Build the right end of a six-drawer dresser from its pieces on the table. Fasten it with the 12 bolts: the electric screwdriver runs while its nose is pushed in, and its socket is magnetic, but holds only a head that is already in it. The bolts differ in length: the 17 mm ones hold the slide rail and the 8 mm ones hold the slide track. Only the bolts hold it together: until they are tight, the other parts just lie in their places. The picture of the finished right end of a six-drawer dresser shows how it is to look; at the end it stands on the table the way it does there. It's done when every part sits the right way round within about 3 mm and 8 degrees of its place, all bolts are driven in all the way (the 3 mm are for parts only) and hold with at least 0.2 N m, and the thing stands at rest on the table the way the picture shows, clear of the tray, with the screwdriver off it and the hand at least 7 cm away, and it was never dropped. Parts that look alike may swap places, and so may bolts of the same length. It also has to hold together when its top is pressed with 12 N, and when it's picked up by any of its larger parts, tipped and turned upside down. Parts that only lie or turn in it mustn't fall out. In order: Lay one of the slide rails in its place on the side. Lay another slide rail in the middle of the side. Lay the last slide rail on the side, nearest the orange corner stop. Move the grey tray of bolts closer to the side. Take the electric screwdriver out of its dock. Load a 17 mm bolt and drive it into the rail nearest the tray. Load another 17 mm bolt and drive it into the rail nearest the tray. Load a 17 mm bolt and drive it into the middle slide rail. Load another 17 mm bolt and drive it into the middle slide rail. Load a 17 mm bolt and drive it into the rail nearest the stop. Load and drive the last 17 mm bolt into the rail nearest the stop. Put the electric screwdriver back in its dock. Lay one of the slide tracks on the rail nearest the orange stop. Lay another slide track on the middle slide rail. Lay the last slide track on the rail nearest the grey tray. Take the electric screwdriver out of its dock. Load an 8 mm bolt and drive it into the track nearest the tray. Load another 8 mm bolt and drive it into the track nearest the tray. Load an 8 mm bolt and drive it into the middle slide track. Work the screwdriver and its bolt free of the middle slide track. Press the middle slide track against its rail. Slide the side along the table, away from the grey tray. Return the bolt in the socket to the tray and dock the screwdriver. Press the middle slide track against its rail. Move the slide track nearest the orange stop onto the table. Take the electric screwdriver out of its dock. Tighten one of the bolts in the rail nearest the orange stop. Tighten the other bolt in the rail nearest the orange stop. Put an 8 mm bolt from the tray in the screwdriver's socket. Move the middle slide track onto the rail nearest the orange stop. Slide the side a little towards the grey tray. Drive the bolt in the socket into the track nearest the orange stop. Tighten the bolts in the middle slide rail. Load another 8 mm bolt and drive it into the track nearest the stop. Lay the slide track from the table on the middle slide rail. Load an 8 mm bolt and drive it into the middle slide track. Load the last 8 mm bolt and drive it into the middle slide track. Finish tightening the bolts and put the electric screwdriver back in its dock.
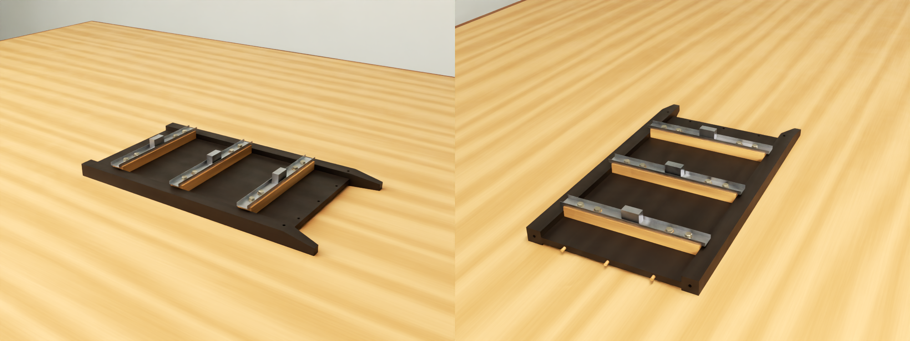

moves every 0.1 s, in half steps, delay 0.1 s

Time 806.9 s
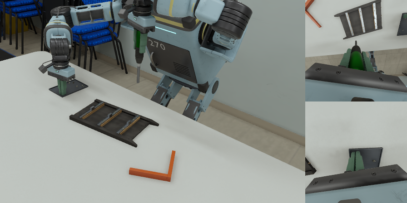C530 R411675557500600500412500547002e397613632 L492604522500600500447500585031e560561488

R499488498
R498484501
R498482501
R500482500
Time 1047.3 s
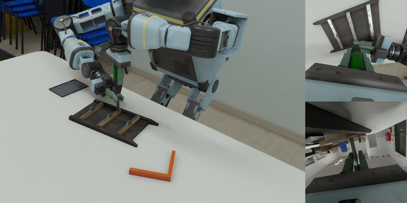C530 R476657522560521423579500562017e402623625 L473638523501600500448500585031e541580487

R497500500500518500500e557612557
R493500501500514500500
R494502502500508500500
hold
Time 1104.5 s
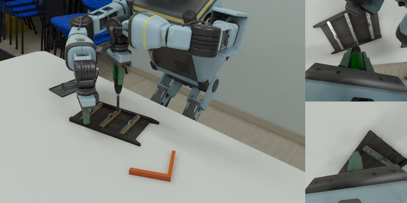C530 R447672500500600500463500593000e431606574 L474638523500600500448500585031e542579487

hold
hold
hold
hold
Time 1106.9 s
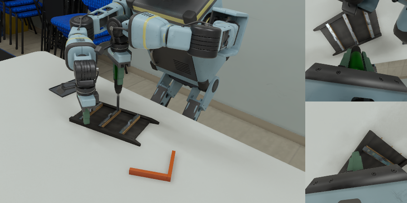C530 R447672500500600500463500593000e431606574 L474638523500600500457500590031e542580487

L497500500500534500500
L497500500501534502500
L499500498501534502500
L499500498501534502500
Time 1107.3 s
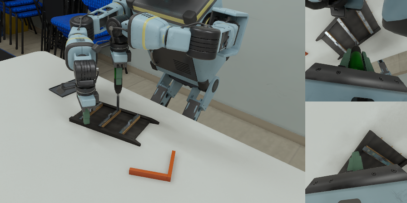C530 R447672500500600500463500593000e431606574 L473638524500600500480500598031e541581487

L499500498501532502500e498498501
L499500498500532500500
L500500500500534500500
L500500500500534500500
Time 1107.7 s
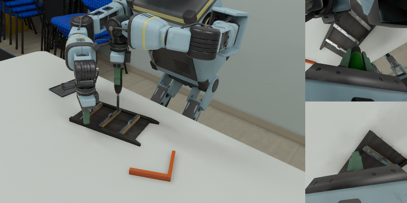C530 R447672500500600500463500593000e431606574 L473638524500600500505500600031e541581487

L500500500500532500500
L500500500500532500500
L500498500500534500500
L500498500500534500500
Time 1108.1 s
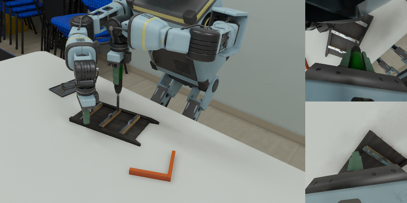C530 R447672500500600500463500593000e431606574 L473638524500600500529500596031e541582487

L500498500500524500500
hold
hold
hold
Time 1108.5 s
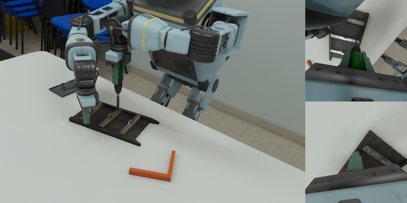C530 R447672500500600500463500593000e431606574 L473638524500600500542500591031e541583487

hold
hold
hold
hold
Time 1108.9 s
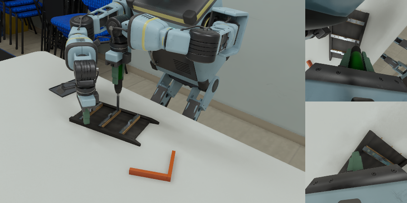C530 R447672500500600500463500593000e431606574 L473638524500600500542500591031e541583487

L499498498500500500500
hold
hold
L500498500
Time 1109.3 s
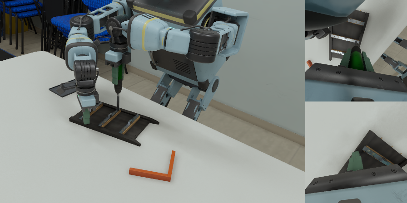C530 R447672500500600500463500593000e431606574 L473638524500600500543500590031e541583487

hold
hold
hold
hold
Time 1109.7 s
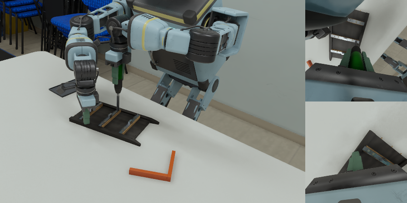C530 R447672500500600500463500593000e431606574 L473638524500600500543500590031e541583487

hold
hold
hold
L501498504497500502500
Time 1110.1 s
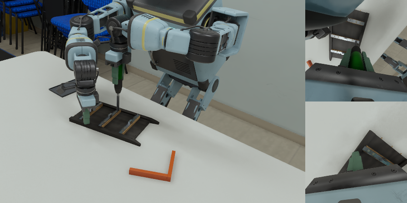C530 R447672500500600500463500593000e431606574 L473638524500600500543500590031e541583487

L503498510492500503500e497484505
Re500514503 L502498509494500505500
Re496520501 L502498506
Re491524502
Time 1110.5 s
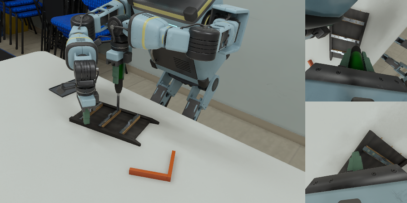C530 R447672500500600501463500593000e432605574 L474638525499600498543502590031e541581487

Re493522501
Le497496502
hold
hold
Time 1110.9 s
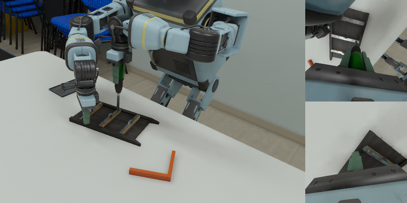C530 R447672500500600501463499593000e431606574 L474638525499600497543503590031e541583487

hold
hold
hold
L501498504497498502500
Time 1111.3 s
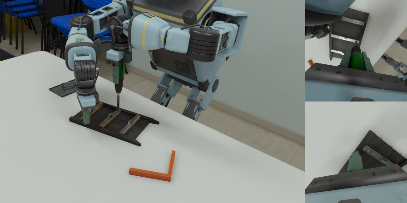C530 R447672500500600501463500593000e431606574 L474638525499600497543503590031e541582487

L503498510492500503500
L505498513489500506500
L504498512
hold
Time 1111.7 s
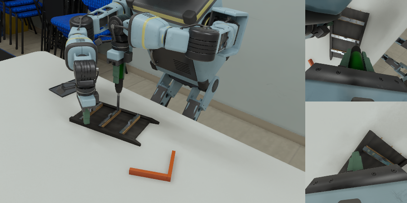C530 R447672500500600501463499593000e431606574 L474638525498600496542504591031e541582487

hold
hold
hold
R498526501
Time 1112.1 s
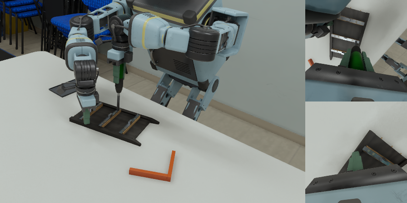C530 R447672500500600501463499593000e431606574 L474638525498600496542505591031e541582487

hold
hold
hold
R498526501500502500500
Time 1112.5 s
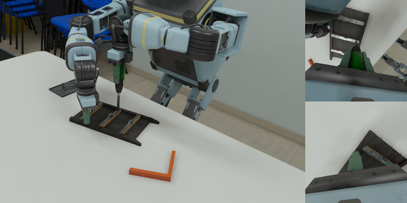C530 R447672500500600501463500593000e431606574 L474638526498600496542505591031e541582487

L504498512489502506500
L506500518483500508500e492478509
Re501514502
L505500513488502507500
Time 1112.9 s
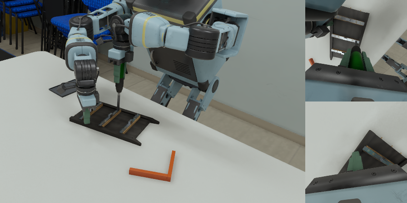C530 R447671500500600500463500593000e431606574 L475638526497600493541507591031e540581488

L503500510
hold
hold
hold
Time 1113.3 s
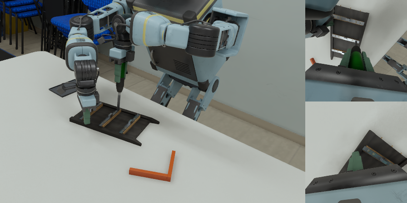C530 R447672500500600500463500593000e431606574 L475638527496600491542510590031e540579488

hold
hold
hold
hold
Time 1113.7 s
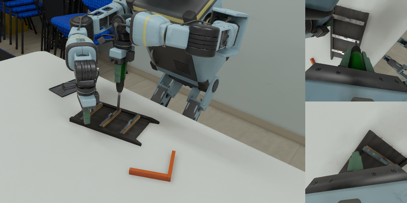C530 R447672500500600500463500593000e431606574 L475638527496600491542510590031e540579488

hold
hold
hold
hold
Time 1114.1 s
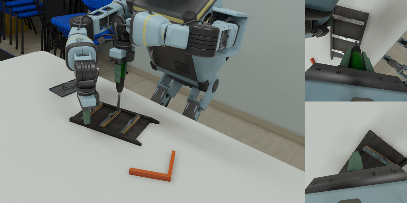C530 R447672500500600500463500593000e431606574 L475638527496600491542510590031e540579488

hold
hold
hold
hold
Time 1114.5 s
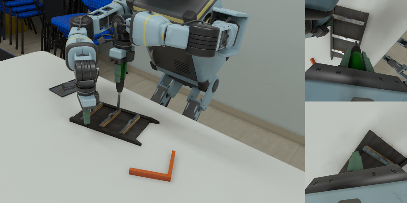C530 R447672500500600500463500593000e431606574 L475638527496600491542510590031e540579488

hold
hold
hold
hold
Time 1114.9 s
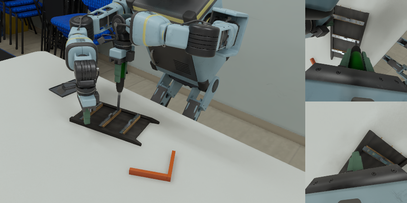C530 R447672500500600500463500593000e431606574 L475638527496600491542510590031e540579488

hold
hold
hold
hold
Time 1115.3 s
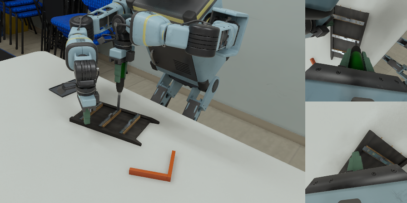C530 R447672500500600500463500593000e431606574 L475638527496600491542510590031e540579488

hold
hold
hold
hold
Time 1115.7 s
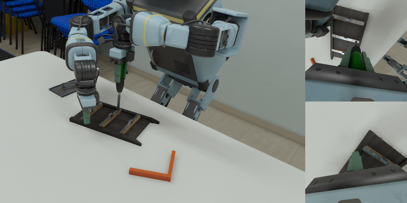C530 R447672500500600500463500593000e431606574 L475638527496600491542510590031e540579488

hold
hold
hold
hold
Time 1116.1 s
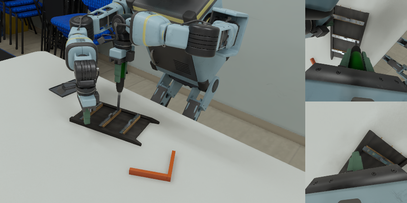C530 R447672500500600500463500593000e431606574 L475638527496600491542510590031e540579488

hold
hold
L502500509491500505500
L501500512489500506500
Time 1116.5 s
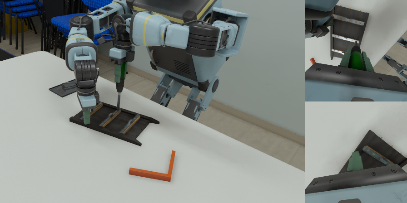C530 R447672500500600500463500593000e431606574 L475638527496599491542510590031e540579488

L503500513489500506500
hold
hold
hold
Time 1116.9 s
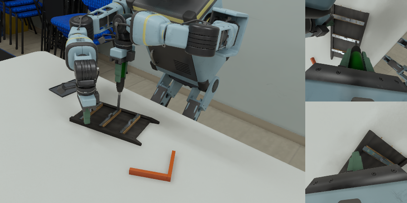C530 R447671500500600500463500593000e431606574 L475638528495599490541511590031e540579488

hold
hold
hold
hold
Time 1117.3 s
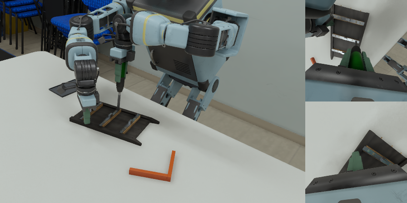C530 R447671500500600500463500593000e431606574 L475638528495599490542511590031e540579488

hold
hold
hold
hold
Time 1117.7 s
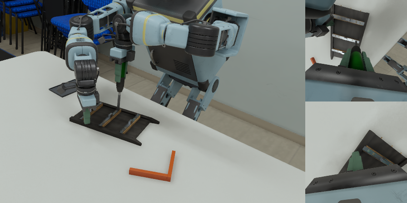C530 R447671500500600500463500593000e431606574 L475638528495599490542511590031e540579488

R496528501
L501500512489502506500
L503500513487500505500
L503500513487500505500
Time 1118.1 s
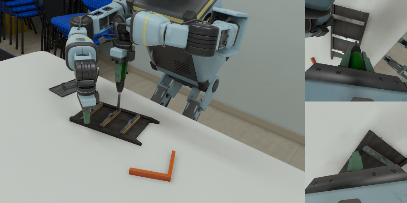C530 R447671500500600501463500593000e431606574 L475638528495599489542512590031e540579488

hold
L500500510489502506500
hold
hold
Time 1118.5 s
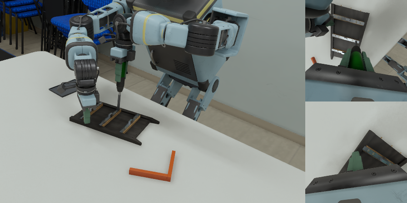C530 R447671500500600501463500593000e431606574 L475638528495599488541513590031e540578488

hold
hold
hold
hold
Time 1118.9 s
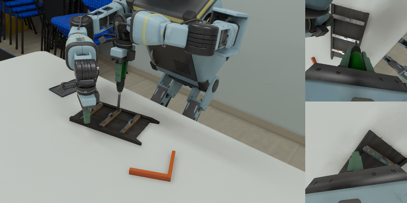C530 R447671500500600501463500593000e431606574 L475638528495599488541513590031e540578488

hold
L501500512
L503502513486502508500
L505502516483502508500
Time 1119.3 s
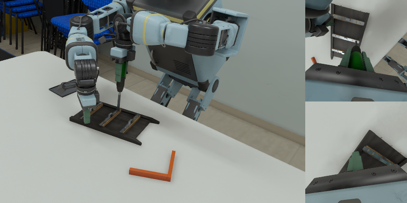C530 R447671500500600501463500593000e431606574 L475638528495599488541513590031e540578488

hold
hold
hold
hold
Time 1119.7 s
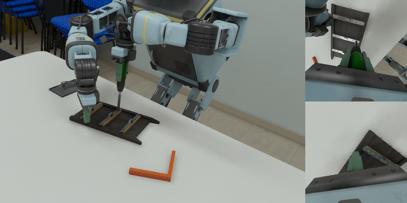C530 R447670500500600501463500593000e431605574 L476638529494599486541515590031e540578489

hold
hold
hold
hold
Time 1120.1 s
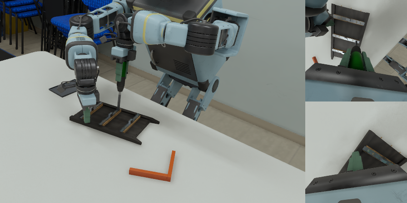C530 R447670500500600501463500593000e431605574 L476638529493599486541515590031e539578489

hold
hold
hold
hold
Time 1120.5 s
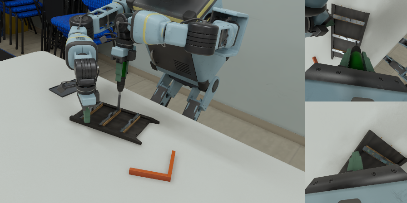C530 R447670500500600501463500593000e431605574 L476638529493599486541515590032e540578489

hold
hold
hold
hold
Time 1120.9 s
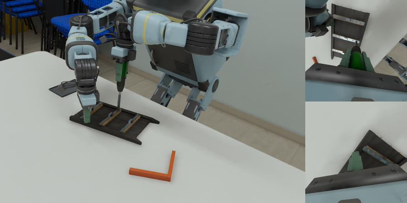C530 R447670500500600501463500593000e431605574 L476638529493599486541515590032e539578489

hold
hold
hold
hold
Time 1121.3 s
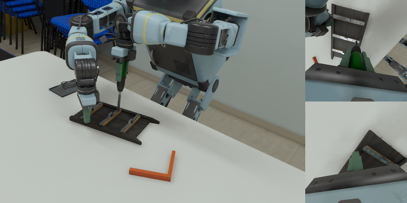C530 R447670500500600501463500593000e431605574 L476638529493599486541515590032e540578489

hold
hold
hold
hold
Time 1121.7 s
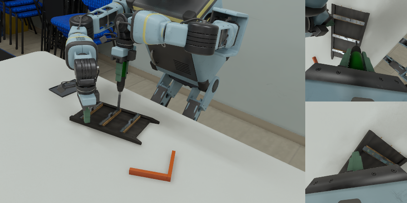C530 R447670500500600501463500593000e431605574 L476638529493599486541515590032e540578489

hold
hold
hold
hold
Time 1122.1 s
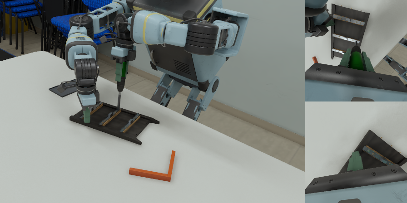C530 R447670500500600501463500593000e431605574 L476638529493599486541516590032e539578489

hold
hold
hold
hold
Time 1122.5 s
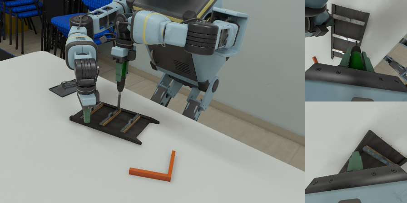C530 R447670500500600501463500593000e431605574 L476638529494599486541516590032e539578489

hold
hold
hold
hold
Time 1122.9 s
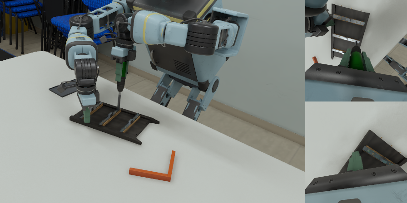C530 R447670500500600501463500593000e431605574 L476638529493599486541516590032e539578489

hold
hold
hold
hold
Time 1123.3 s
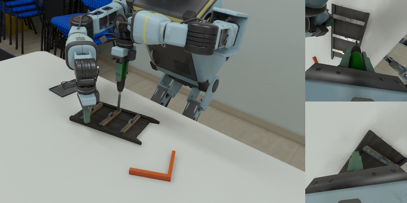C530 R447670500500600501463500593000e431605574 L476638529493599486541516590032e539578489

hold
hold
hold
hold
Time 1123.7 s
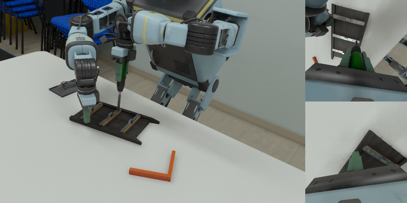C530 R447670500500600501463500593000e431605574 L476638529493599486541516590032e539578489

hold
hold
hold
L501502512491500505500
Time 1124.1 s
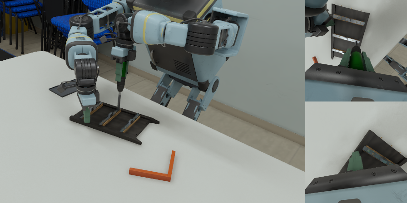C530 R447670500500600501463500593000e431605574 L476638529493599486541516590032e539578489

L501500507494500502500
L500500503497502502500
L498498501498502501500
L498496501498500501500
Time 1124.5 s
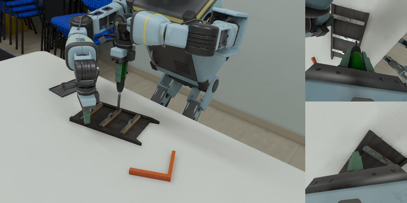C530 R447671500500600501463500593000e431606574 L475638528495599489542512590031e540579488

L499496498498500501500
L498496497500500500500
L495496494503500498500
L494496492506500498500
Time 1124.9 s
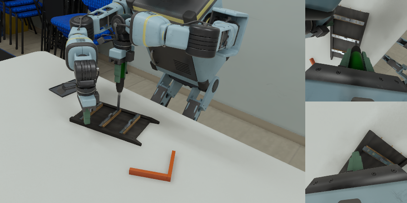C530 R447672500500600500463500593000e431606574 L475638527496600492542508590031e541580488

L495496491506500498500
L494496489509500498500
L494496489509500498500
L495496494504500499500
